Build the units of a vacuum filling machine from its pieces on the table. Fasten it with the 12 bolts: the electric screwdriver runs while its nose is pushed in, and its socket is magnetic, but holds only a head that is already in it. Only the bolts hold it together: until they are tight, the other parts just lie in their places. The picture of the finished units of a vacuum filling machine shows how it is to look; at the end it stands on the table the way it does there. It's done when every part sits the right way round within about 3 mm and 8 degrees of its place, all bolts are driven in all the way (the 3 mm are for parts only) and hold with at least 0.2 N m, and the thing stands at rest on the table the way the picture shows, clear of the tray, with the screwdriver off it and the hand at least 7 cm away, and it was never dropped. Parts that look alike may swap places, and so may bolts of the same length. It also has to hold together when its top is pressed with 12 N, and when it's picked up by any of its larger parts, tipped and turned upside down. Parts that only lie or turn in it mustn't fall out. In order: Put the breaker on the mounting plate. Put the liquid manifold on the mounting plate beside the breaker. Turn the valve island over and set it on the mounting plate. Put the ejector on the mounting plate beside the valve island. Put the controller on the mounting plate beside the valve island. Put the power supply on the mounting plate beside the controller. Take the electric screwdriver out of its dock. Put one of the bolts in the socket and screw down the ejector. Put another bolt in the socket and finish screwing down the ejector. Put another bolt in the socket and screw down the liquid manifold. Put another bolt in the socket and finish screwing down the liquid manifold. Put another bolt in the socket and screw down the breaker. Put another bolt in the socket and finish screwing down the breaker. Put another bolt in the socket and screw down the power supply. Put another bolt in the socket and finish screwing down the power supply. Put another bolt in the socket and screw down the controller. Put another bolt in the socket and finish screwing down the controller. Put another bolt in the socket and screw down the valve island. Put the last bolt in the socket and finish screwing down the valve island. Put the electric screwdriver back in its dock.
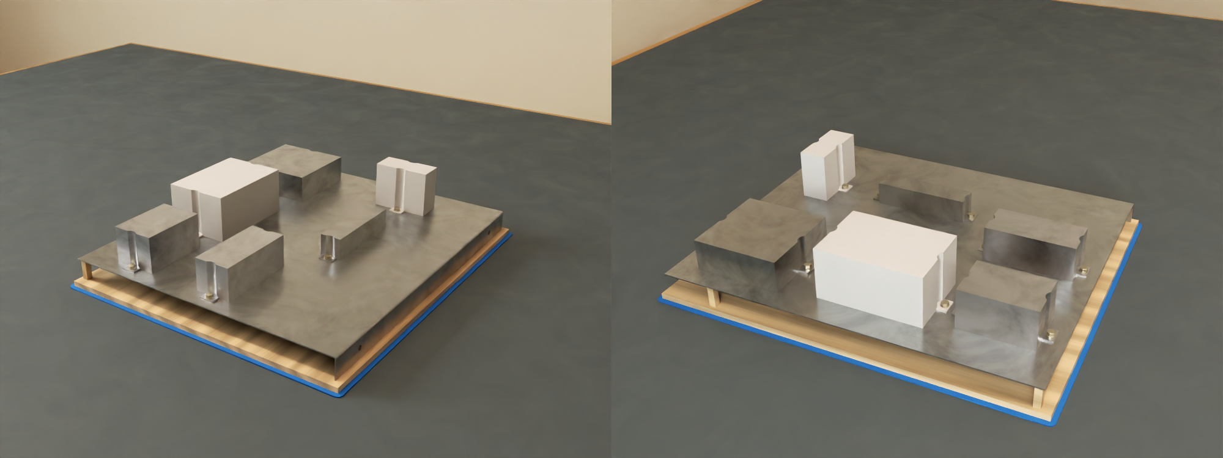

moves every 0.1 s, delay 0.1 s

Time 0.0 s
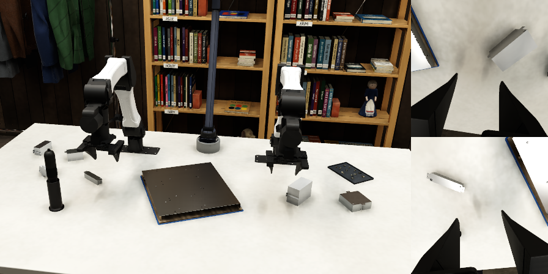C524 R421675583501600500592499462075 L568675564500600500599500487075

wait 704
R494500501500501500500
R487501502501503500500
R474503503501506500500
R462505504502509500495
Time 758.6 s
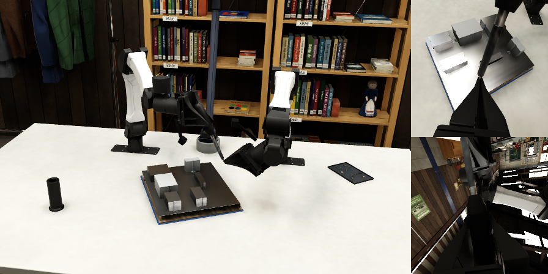C524 R508637576587493451549498587033 L520668571430568521533505594001

R500500499506511497500 L496491502498493507500
R500500499506511497500 L495491502498494507500
R500500500505511497500 L495490502498494507500
R500500500505511496500 L495490503498494507500
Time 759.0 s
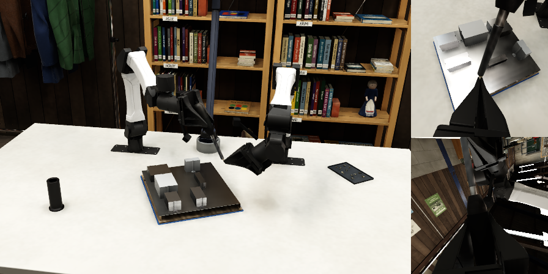C524 R508637575579495439561490579033 L519668571427568511524510596001

R500499500506511496500 L495490503498494507500
R500499500506511496500 L495490503497495507500
R500499500506510497500 L495490503497495507500
R501499500506510496500 L495490503497495507500
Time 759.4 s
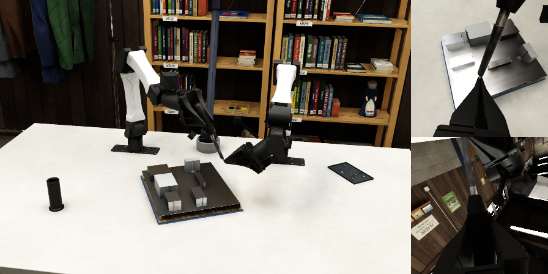C524 R507637575568496427571482568033 L519668571426567501515515598001

R501499500506510496500 L495490503497495507500
R501500500506510496500 L495490503497496508500
R501500500506510496500 L495489503496496508500
R502500500506510496500 L495489503496496507500
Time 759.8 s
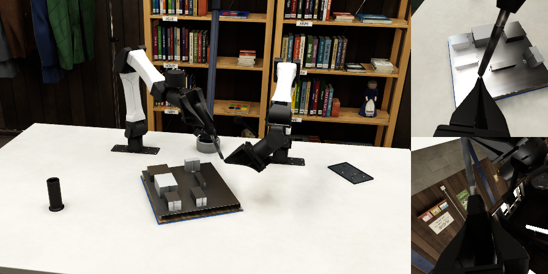C524 R507637574557500418579475555033 L519668571424565492506520598001

R502495500503508495500 L497493502497497505500
R501489500499504494500 L499499501499498502500
R501487500497501495500 L501502501
R501487500496500496500 L501502501
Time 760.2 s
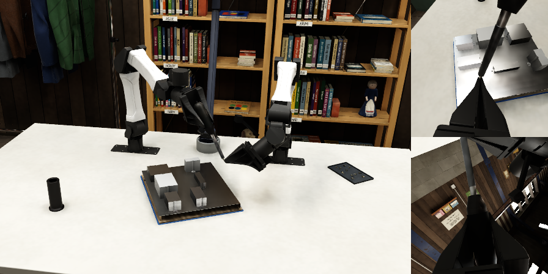C524 R507637574551501414583471548033 L520669571424564487502522598001

R501487499 L500500501500501501500
L500500500
hold
hold
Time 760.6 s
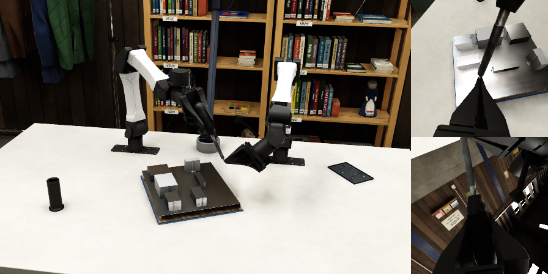C524 R507637574551501414583471548033 L520669571424564487502522597001

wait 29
L500501501
R500485499494497496500 L501503501500501500500
R500484500491492498500 L502504500500503500500
R502484501488488500500 L502503500499508500500
R503484501487485501500 L501502500498513499500
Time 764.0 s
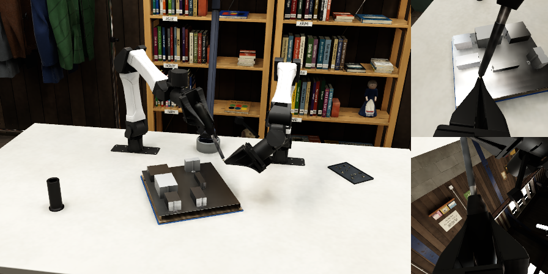C524 R507637574556499417580474554033 L521670571424564489504522597001

R503483501486484501500 L501501500497517498500
R502484502486484502500 L500501501497518498500
R502484502486484502500 L500501501497519498500
R502485502486484502500 L499501502497519498500
